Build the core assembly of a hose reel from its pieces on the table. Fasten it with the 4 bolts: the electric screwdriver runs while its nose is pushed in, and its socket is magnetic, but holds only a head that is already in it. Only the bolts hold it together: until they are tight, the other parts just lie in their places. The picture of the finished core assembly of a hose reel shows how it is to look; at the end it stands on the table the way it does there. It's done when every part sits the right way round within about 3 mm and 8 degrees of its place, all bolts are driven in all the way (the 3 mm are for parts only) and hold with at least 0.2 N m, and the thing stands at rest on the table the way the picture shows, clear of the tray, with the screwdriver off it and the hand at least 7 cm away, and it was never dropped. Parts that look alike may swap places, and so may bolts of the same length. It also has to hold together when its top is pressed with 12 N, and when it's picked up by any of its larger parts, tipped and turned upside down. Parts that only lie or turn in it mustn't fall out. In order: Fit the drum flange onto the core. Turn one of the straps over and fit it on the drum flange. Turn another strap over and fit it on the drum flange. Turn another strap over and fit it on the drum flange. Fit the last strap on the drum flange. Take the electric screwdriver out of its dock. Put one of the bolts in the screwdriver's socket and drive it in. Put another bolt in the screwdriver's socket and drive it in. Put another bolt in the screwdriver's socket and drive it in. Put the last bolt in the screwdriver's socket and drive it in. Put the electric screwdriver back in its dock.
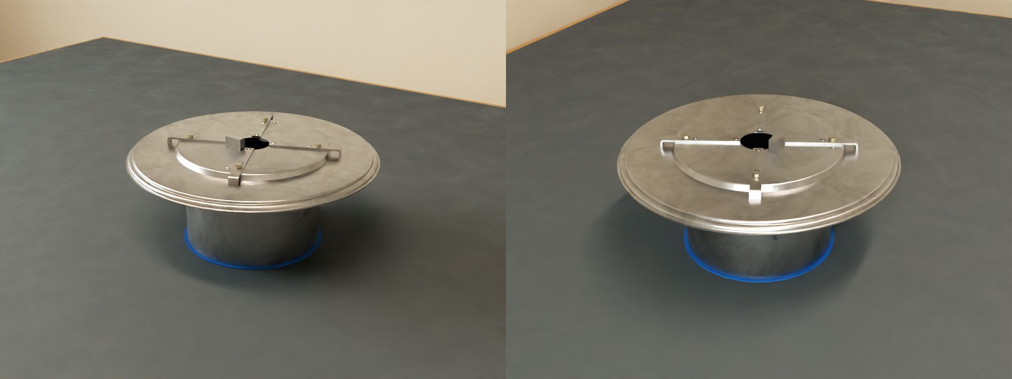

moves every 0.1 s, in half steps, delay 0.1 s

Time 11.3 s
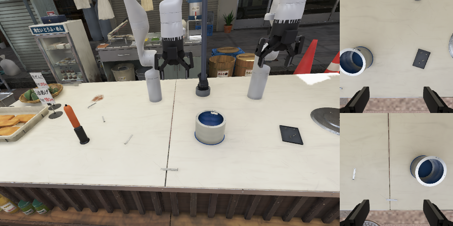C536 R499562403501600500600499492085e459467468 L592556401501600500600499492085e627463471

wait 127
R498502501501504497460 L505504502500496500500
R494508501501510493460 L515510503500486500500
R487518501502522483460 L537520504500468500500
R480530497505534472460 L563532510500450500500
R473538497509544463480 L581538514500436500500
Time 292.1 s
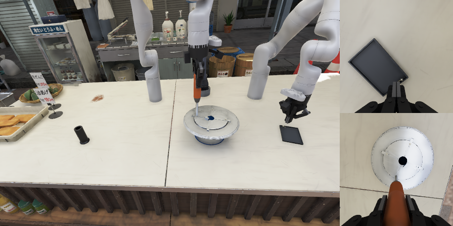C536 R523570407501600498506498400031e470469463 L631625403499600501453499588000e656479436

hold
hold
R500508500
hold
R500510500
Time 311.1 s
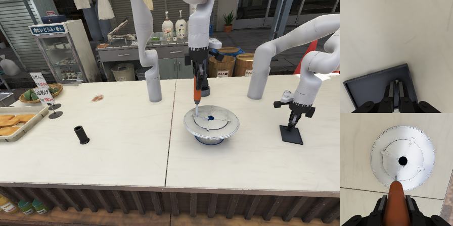C536 R523573407501600498506498400031e471469462 L633635399500600501563499578006e690507424

hold
hold
L500500500500500500495
hold
hold
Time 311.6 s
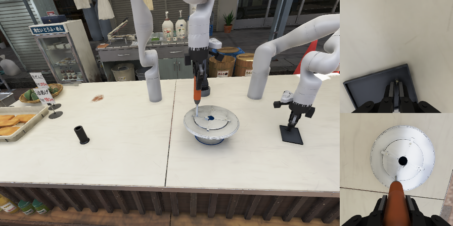C536 R523573407501600498506498400031e471469462 L633635399500600501563499578001e690507424

hold
hold
hold
hold
hold
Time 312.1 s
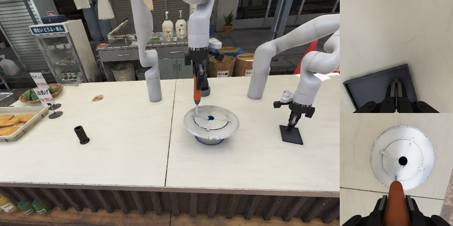C536 R523573407501600498506498400031e471469462 L633635399500600501563499578002e690507424

hold
hold
hold
hold
hold
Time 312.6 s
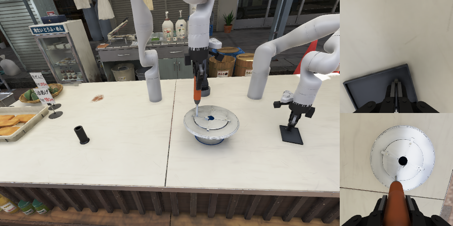C536 R523573407501600498506498400031e471469462 L633635399500600501563499578002e690507424

hold
hold
hold
hold
hold
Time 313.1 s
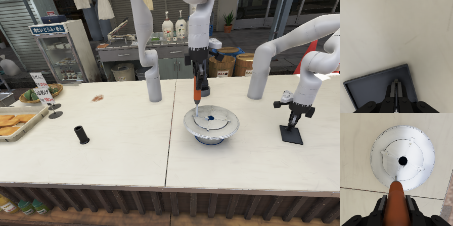C536 R523573407501600498506498400031e471469462 L633635399500600501563499578002e690507424

hold
hold
hold
L500500500500500500514
hold
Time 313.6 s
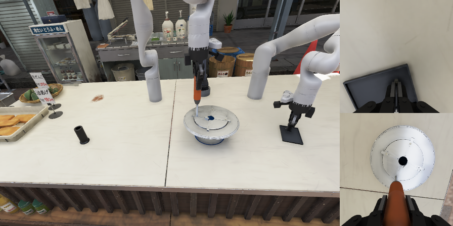C536 R523573407501600498506498400031e471469462 L633635399500600501563499578002e690507424

L500500500500500500504
hold
hold
hold
hold
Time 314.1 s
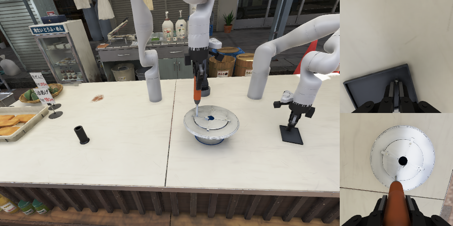C536 R523573407501600498506498400031e471469462 L633635399500600501563499578006e690507424

hold
L500500500500500500494
hold
hold
hold
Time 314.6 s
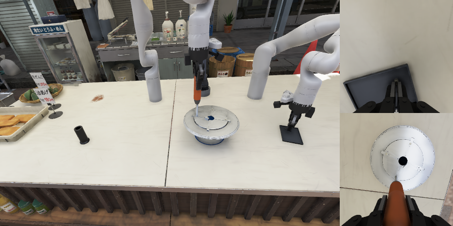C536 R523573407501600498506498400031e471469462 L633635399500600501563499578002e690507424

hold
hold
hold
hold
hold
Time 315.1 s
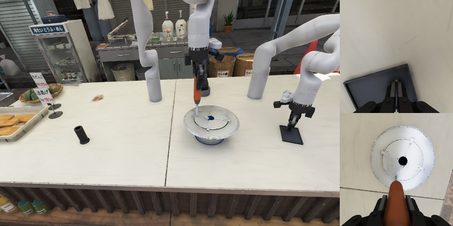C536 R523573407501600498506498400031e471469462 L633635399500600501563499578002e690507424

hold
hold
hold
hold
hold
